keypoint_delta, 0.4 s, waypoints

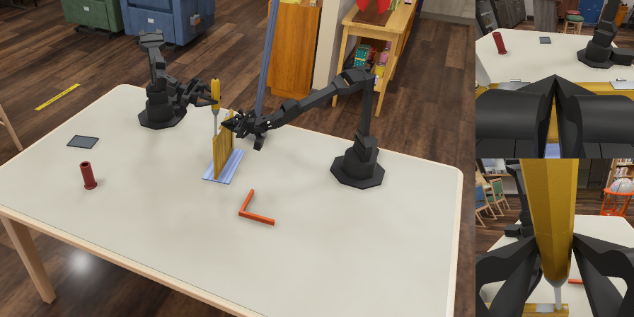R -71 730 1256, 94 21 -26, -26 -2 -97, 32. L -48 870 1317, -88 31 35, 37 0 93, 0. Camera 1843, 0 62 79, 100 0 0

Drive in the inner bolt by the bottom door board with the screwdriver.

R501501500498501495500502504 L500500500
